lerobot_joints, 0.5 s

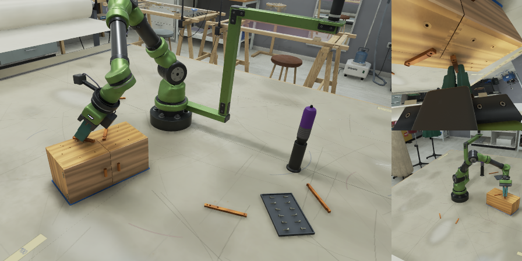R joints 28 34 58 107 -93 92 -80, 426 -2 904, 19 -54 -82, 94 33 0, 8. Camera 879 607 1348, -75 -42 -51, -52 85 6
{"j1.pos": 27.6, "j2.pos": 33.9, "j3.pos": 57.5, "j4.pos": 106.5, "j5.pos": -93.4, "j6.pos": 92.0, "j7.pos": -80.2, "grip.pos": 8}

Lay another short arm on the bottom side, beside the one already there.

{"j1.pos": 27.2, "j2.pos": 34.4, "j3.pos": 57.2, "j4.pos": 106.5, "j5.pos": -93.7, "j6.pos": 91.8, "j7.pos": -79.7, "grip.pos": 6}
